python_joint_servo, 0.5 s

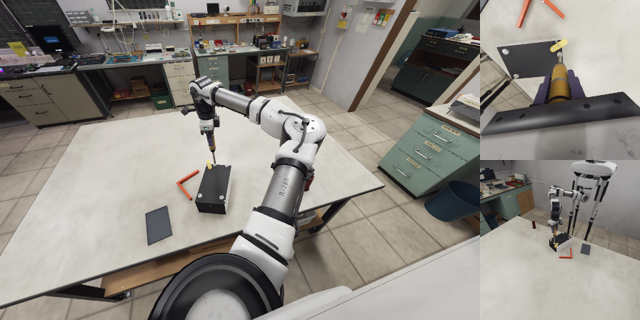R joints 50 101 -90 87 -79 91 -39, 804 -65 261, 0 -1 -100, 97 -26 1, 30. Torso joints 682. Base. Head -17 47. Camera 247 -23 714, 66 -20 -73, -29 -96 0
arm.servo_j([0.877, 1.763, -1.567, 1.512, -1.387, 1.592, -0.673])
arm.gripper.move(0.030)
torso.move(0.682)
base.move(0.000, 0.000, 0.000)
head.move(-0.298, 0.813)

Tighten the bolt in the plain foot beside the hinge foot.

arm.servo_j([0.871, 1.760, -1.570, 1.513, -1.390, 1.588, -0.667])
arm.gripper.move(0.001)
head.move(-0.296, 0.813)
